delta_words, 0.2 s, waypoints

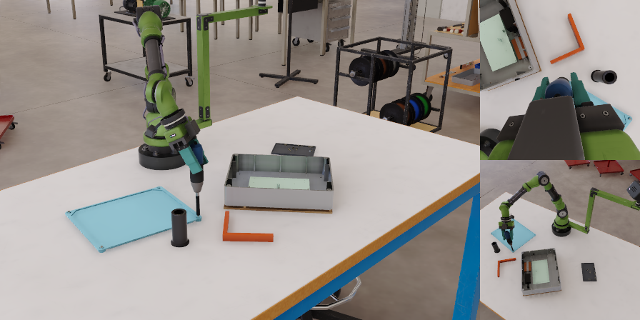R -108 633 1468, 46 88 -12, -26 1 -97, 42. Camera 803, 0 39 92, 100 0 0

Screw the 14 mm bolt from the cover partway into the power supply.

R up 6 tipaway 0 close 40
